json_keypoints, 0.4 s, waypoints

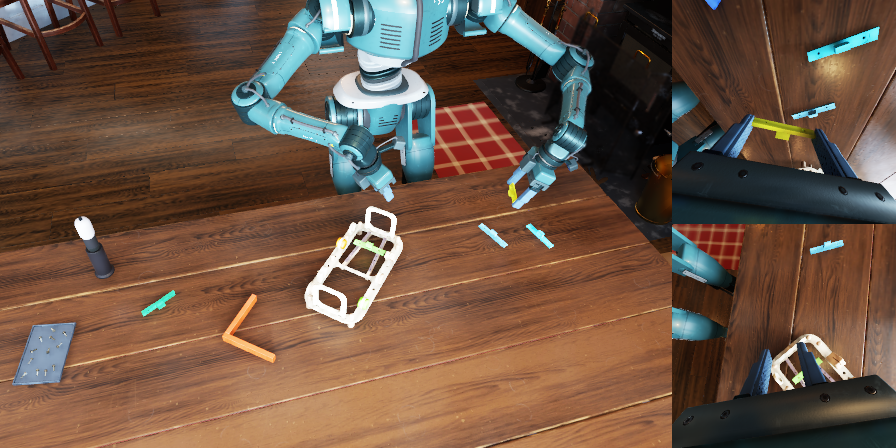R 445 -174 177, -13 42 -90, 95 32 1, 36. L 472 201 108, -13 -36 -92, 94 -35 0, 81. Base. Camera 1345 -575 1074, -66 21 -72, 27 96 2
{"right": {"points": [461.2, -224.6, 285.0, 419.0, -182.9, 177.1, 471.8, -165.1, 177.7]}, "left": {"points": [487.6, 244.6, 219.1, 519.0, 183.6, 108.5, 424.0, 218.7, 108.5]}, "base": [0.0, 0.0, 0.000]}

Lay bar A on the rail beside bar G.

{"right": {"points": [415.6, -194.1, 291.7, 387.2, -109.7, 206.6, 442.9, -109.7, 206.2]}, "left": {"points": [445.6, 153.1, 234.4, 480.5, 76.2, 137.6, 389.8, 89.4, 137.8]}, "base": [0.0, -0.1, 0.000]}
